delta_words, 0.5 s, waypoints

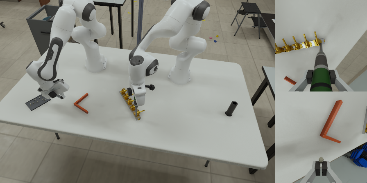R -488 975 883, 51 85 -13, 85 -52 -6, 3. L 9 869 788, 1 100 0, 26 0 -97, 31. Camera 1075, 1 72 70, 100 -2 0

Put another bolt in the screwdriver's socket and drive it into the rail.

R right 96 up 20 near 13 tipaway 19 cw 26 tipright 19 close 3 L right 1 down 4 away 1 tipnear 1 close 31
